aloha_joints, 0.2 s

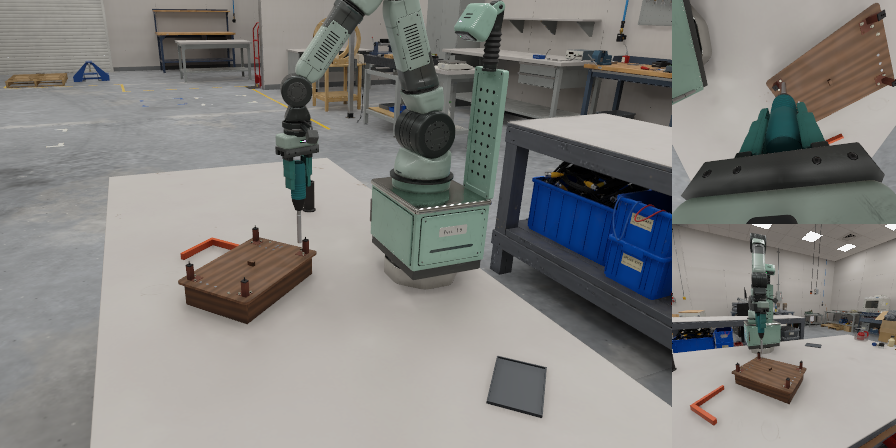R joints -2 11 -12 134 4 35 60, 318 -78 266, 0 0 -100, 96 30 0, 36. Camera 673 1123 659, -33 -87 -37, -94 35 1
[-0.043, 0.191, -0.211, 2.340, 0.073, 0.618, 1.045, 0.39]

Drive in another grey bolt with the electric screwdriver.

[-0.038, 0.187, -0.214, 2.361, 0.071, 0.603, 1.037, 0.00]
